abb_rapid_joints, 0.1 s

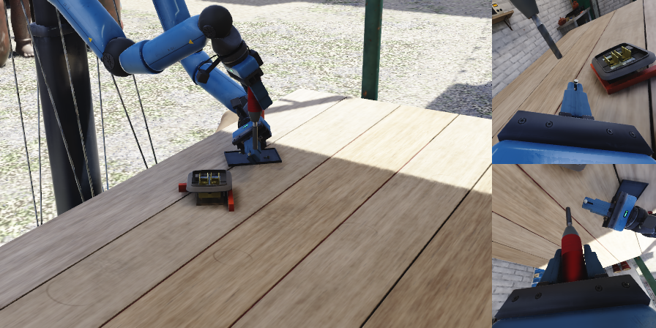R joints 3 42 76 26 -102 -52, 703 -148 240, 25 42 -87, -85 53 1, 38. L joints -19 24 50 87 -35 47, 659 -116 73, 55 -80 -25, -74 -33 -58, 3. Torso joints 660. Base. Camera 1514 -1475 740, -50 77 -39, 84 54 -2
T_ROB_R: MoveAbsJ [2.7,41.8,76.3,26.5,-101.7,-51.6], vmax, fine, tool0;
T_ROB_R: g_MoveTo 37.7;
T_ROB_L: MoveAbsJ [-18.6,24.2,50.5,86.9,-35.0,46.7], vmax, fine, tool0;
T_ROB_L: g_MoveTo 2.8;
Set_torso [660.2];
Set_base [0.0,0.0,0.0];

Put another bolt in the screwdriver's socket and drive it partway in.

T_ROB_R: MoveAbsJ [2.8,41.8,76.6,26.5,-101.9,-51.5], vmax, fine, tool0;
T_ROB_R: g_MoveTo 28.0;
T_ROB_L: MoveAbsJ [-20.4,24.0,50.5,90.1,-30.2,58.3], vmax, fine, tool0;
T_ROB_L: g_MoveTo 0.0;
Set_base [0.0,-0.1,0.0];
